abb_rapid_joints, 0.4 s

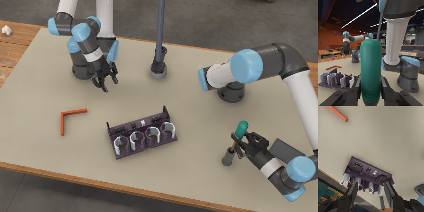R joints 7 -37 140 118 70 -52, 310 -169 980, 19 38 -91, -88 47 1, 58. L joints -29 36 77 23 74 0, 487 426 1012, -71 -71 0, -71 71 0, 36. Camera 1122 219 2011, -58 -11 -81, -19 98 0
T_ROB_R: MoveAbsJ [7.0,-37.3,140.5,118.1,69.6,-52.4], vmax, fine, tool0;
T_ROB_R: g_MoveTo 57.8;
T_ROB_L: MoveAbsJ [-28.7,36.0,77.3,23.0,73.8,0.1], vmax, fine, tool0;
T_ROB_L: g_MoveTo 35.7;

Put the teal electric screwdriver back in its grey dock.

T_ROB_L: MoveAbsJ [-28.8,38.2,79.5,27.6,73.9,0.2], vmax, fine, tool0;
T_ROB_L: g_MoveTo 0.2;
